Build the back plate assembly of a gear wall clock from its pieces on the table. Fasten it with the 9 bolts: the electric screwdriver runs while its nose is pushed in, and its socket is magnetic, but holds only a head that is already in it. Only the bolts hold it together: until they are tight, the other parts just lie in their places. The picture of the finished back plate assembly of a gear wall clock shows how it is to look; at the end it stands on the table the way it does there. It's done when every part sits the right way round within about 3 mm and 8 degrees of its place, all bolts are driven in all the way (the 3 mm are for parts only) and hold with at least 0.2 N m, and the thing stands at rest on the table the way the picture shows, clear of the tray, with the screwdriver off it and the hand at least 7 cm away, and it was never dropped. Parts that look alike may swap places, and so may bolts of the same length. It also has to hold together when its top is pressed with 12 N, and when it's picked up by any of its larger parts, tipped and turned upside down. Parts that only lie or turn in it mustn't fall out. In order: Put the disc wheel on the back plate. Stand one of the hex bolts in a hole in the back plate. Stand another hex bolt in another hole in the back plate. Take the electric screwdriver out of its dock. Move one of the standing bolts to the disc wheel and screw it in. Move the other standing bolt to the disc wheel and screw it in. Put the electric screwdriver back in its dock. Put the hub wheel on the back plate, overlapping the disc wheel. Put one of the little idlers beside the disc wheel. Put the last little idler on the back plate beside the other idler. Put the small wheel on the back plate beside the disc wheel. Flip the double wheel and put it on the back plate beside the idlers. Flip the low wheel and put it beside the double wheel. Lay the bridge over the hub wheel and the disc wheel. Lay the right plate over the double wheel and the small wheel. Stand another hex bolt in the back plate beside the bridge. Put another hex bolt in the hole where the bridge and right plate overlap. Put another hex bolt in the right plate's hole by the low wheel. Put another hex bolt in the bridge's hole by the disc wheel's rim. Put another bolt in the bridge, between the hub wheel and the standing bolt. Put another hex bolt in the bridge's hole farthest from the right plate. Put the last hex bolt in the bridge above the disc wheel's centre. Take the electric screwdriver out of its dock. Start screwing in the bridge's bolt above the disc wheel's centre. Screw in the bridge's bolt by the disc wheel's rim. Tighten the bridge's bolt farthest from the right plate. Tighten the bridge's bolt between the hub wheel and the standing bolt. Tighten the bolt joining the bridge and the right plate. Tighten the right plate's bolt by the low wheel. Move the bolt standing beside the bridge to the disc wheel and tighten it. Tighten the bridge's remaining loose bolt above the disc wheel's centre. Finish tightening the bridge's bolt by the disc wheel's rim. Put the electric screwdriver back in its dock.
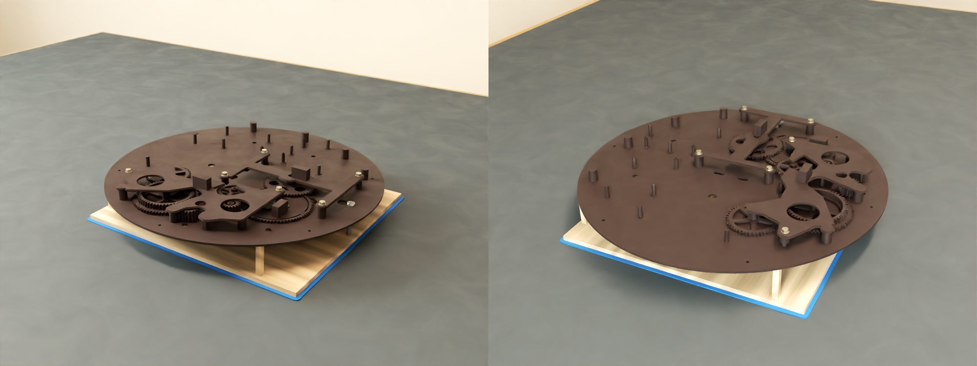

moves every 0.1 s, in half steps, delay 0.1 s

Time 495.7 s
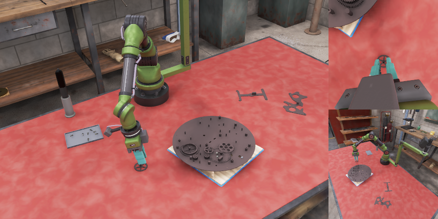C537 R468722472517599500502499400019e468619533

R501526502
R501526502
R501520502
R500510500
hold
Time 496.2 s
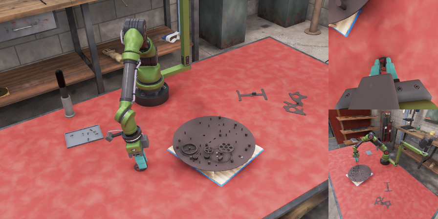C537 R468728472517599500502499400019e467621531

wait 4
R500502500
R500504500500500500481
hold
hold
hold
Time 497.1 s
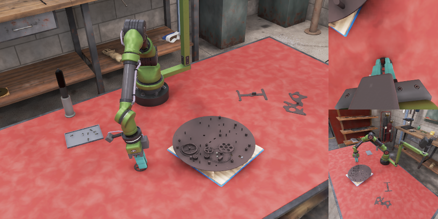C537 R468728472517599500502499400006e467621531

hold
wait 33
R500494500
R500486500e508494505
R508470505
R520452509
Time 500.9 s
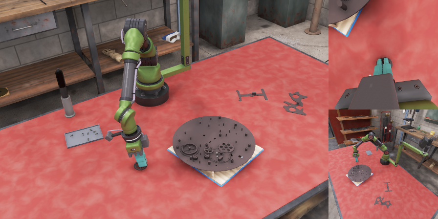C537 R469725472517599500502499400006e468620533

R538438519
R561434533501502502500
R579444543
R588460546
R594478545502502499500
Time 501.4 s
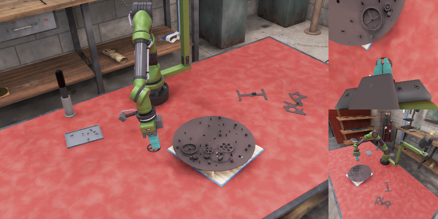C537 R489709483516599499501499400006e475609546

R597492545500504500500
R594500548
R590504545500502500500
R573514537
R554524530
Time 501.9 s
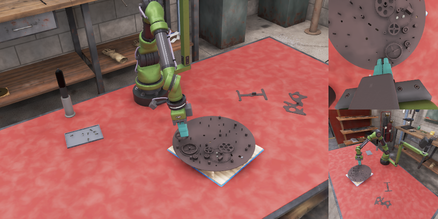C537 R512711494516599499498499400006e483607553

R533526519
R514522510500502500500
R502514503
R500506500
hold
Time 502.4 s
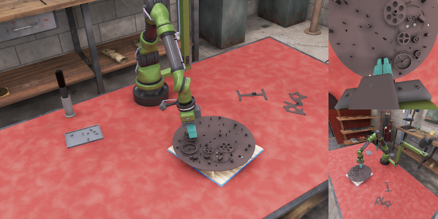C537 R515715496516599499498499400006e485608552

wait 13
R500498500
R501496502
hold
hold
hold
hold
hold
hold
R500504500
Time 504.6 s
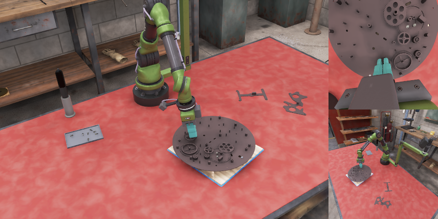C537 R515714496516599499498499400006e485608552

R500508500
hold
R500502500
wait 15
R498502501
R498504501
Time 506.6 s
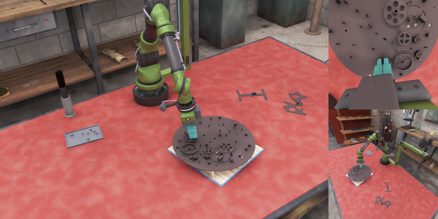C537 R515715496516599499498499400006e485608552

R498506501
R501506502
R501504502503498501500
R501502502503492501500
R499502503500490500500
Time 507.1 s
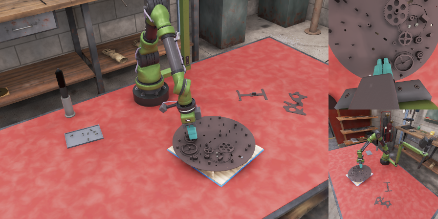C537 R516716496516599500500500400006e485608551

R501502502500490500500
R501500502500488500500
R499500503500488500500
R499500503500488500500
R499502503500488500500
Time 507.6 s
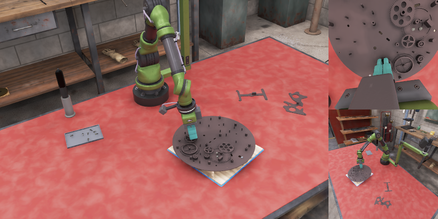C537 R515717496516599501511499401006e485609550

R499502503502490499500
R499502503503490501500
R499502503501488502500
R499502503500488500500
R499502503500490500500
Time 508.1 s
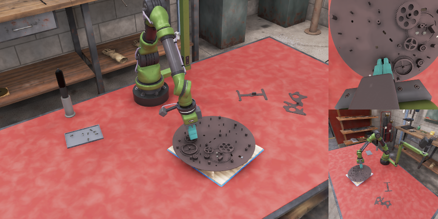C537 R515717497516599503522499402006e484609549

R499502503500490500500
R499502503500488500500
R499502503503488501500
R499502503503492501500
R501502502500496500500
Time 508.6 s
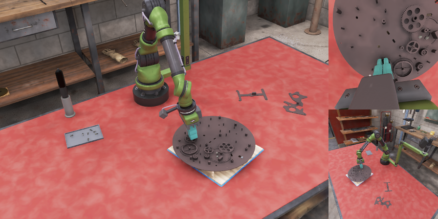C537 R515717497515599505532500405006e484609548

hold
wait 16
R501496502
R501492502502502499500
R501494502502506499500
R501500502500510500500
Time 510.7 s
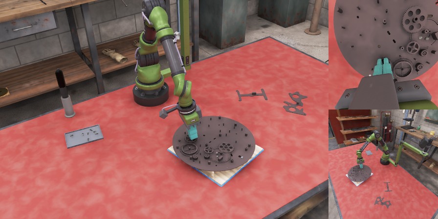C537 R515717497515599504531499405006e484609549

R501502502500512500500
R501502502500512500500
R501502502502512499500
R500504500502512499500
R499504503503512501500
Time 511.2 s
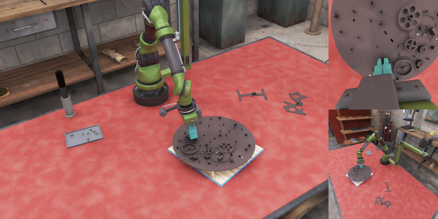C537 R515717497516599502521499402006e484609549

R501502502501512502500
R500500500500514500500
R500500500500512500500
R500500500502512499500
R500500500502512499500
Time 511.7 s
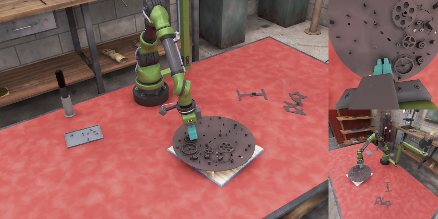C537 R515717496516599501511499401006e485609550

R500500500500512500500
R500500500500512500500
R498500501500512500500
R498500501501510502500
R498500501501506502500
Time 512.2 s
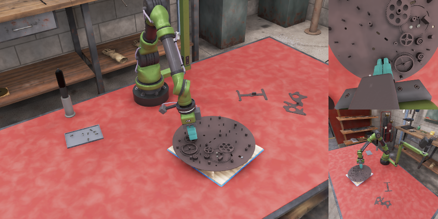C537 R516717496516599499499499400006e485608551

hold
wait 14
R498498501
R498494501
R498492501500498500500
R498496501500494500500e505500504
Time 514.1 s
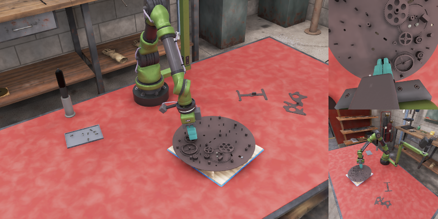C537 R516716496516599499499499400006e485608551

R499500503501490502500
R499500503501488502500
R499500503502488499500
R499502503502488499500
R499502503500490500500
